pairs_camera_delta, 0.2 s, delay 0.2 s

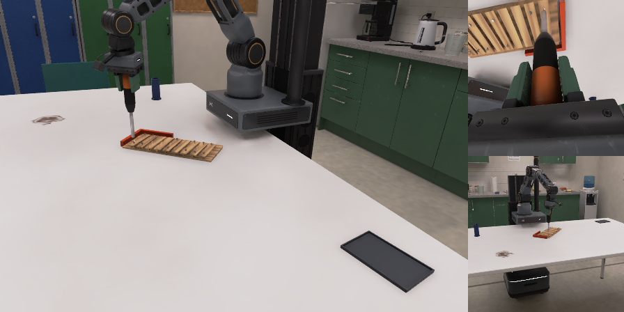R -326 -216 1091, 1 84 54, -96 -14 23, 33. Base. Camera 469, 3 -91 -41

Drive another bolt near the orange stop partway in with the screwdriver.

position x=+1 y=+7 z=+7 rotation rx=+0.1 ry=-1.0 rz=-0.2 grip=-33 | base forward=+0 left=+0 turn_left=+0.0
